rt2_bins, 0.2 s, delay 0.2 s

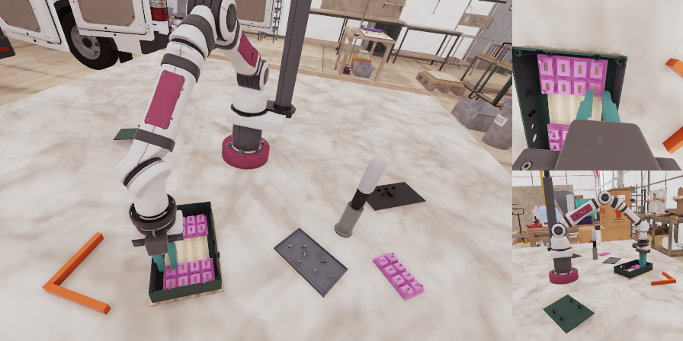R 476 -36 792, -1 0 -100, 46 -89 0, 13. Camera 697 155 1258, -78 -12 -62, -23 97 10

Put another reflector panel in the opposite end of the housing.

0 128 128 128 128 128 129 255
